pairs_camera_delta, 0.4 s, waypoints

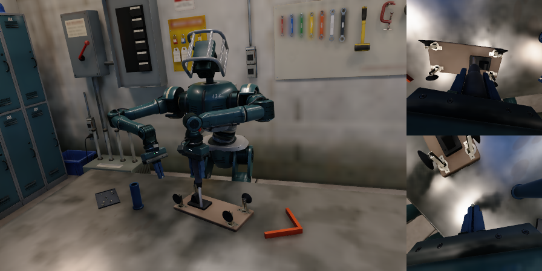R -193 183 1349, 31 95 6, -76 28 -58, 2. L -21 148 1151, 9 95 30, -71 -15 68, 36. Base. Camera 677, -10 -94 -32

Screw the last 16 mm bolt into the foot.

R: position x=+0 y=+0 z=+0 grip=-2 | L: position x=+1 y=+5 z=+2 rotation rx=+2.3 ry=+15.2 rz=+5.4 grip=-36 | base forward=+0 left=+0 turn_left=+0.0
